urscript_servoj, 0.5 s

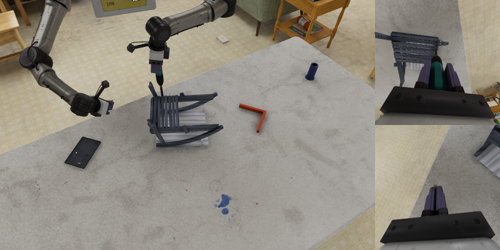R joints 53 35 -65 77 107 -92 81, 489 -161 118, -51 51 -69, 70 71 1, 2. L joints 90 29 -89 100 -85 83 -34, 509 66 300, -5 -14 -99, -97 25 1, 30. Torso joints 369. Base. Camera 1458 -31 1064, -62 14 -77, 25 97 -2
servoj([0.9218, 0.6053, -1.1410, 1.3510, 1.8689, -1.6087, 1.4055]) # right
rq_move(249) # right
servoj([1.5709, 0.5051, -1.5620, 1.7495, -1.4835, 1.4563, -0.5864]) # left
rq_move(174) # left
set_torso([0.369])
set_base([0.000, 0.000, 0.0000])

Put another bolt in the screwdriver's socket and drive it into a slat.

rq_move(243) # right
servoj([1.5655, 0.5082, -1.5633, 1.7537, -1.4911, 1.4473, -0.5865]) # left
rq_move(254) # left
